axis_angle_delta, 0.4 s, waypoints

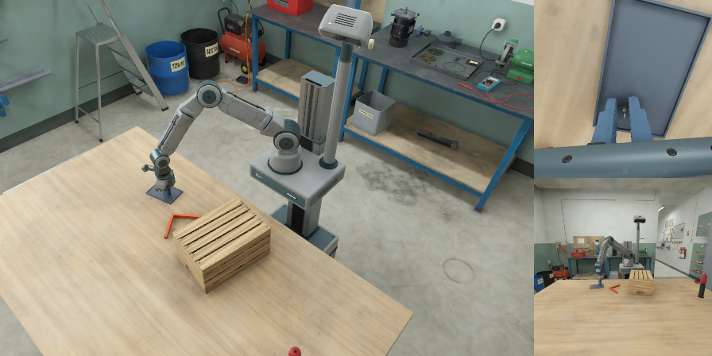R 495 -345 19, 0 0 -100, -87 -50 0, 13. Base. Camera 1187 840 1351, -56 -47 -68, -66 75 2

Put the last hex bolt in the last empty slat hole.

position: 0.0 0.0 -0.4; rotation: -0.52 -0.48 -0.70 0.1
